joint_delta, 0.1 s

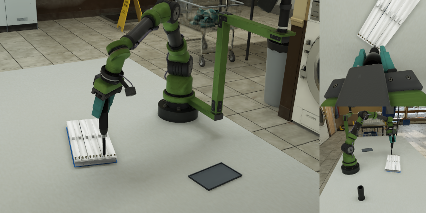R joints -41 32 -10 76 -39 88 71, 438 221 950, 16 -27 -95, -86 -51 0, 37. Camera 950 1445 1538, -47 -79 -40, -87 50 3

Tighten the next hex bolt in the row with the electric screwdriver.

R500501500502501496502463
